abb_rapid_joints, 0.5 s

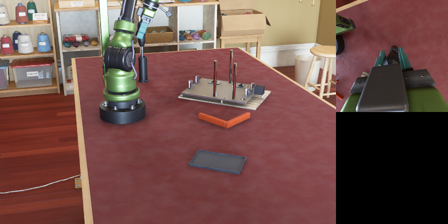R joints -51 22 12 88 -134 -95 92, 134 392 213, -38 3 -92, 8 100 0, 37. Camera -162 -1522 617, 20 91 -37, 98 -22 -1
MoveAbsJ [-51.4,22.2,12.0,88.0,-134.3,-95.5,92.2], vmax, fine, tool0;
g_MoveTo 36.7;

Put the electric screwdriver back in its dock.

MoveAbsJ [-52.1,24.7,11.0,92.4,-137.5,-86.9,86.5], vmax, fine, tool0;
g_MoveTo 20.4;
